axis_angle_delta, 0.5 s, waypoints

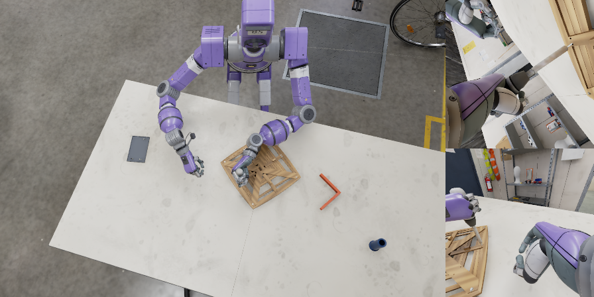R 581 -242 84, 0 57 -82, 100 0 0, 0, tips 18 36 107, 18 58 108, 7 43 74, -10 40 66. L 694 -46 160, 96 26 -6, -26 97 4, 0, tips 35 -64 102, 20 -39 67, 6 -38 66, -9 -35 60. Base. Camera 1170 -88 1689, -40 -4 -92, -1 100 -3

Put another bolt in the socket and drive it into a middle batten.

right thumb: 0.0 0.0 0.0; index: 0.0 0.0 0.0; middle: 0.0 0.0 0.0; ring: 0.0 0.0 -0.1
left position: 0.1 0.0 -0.4; rotation: -0.73 -0.66 -0.19 0.1; thumb: -0.1 0.0 0.0; index: 0.1 -0.8 -0.9; middle: -0.1 -0.8 -0.6; ring: -0.1 -0.7 -0.7
base: 0.0 0.0 0.0
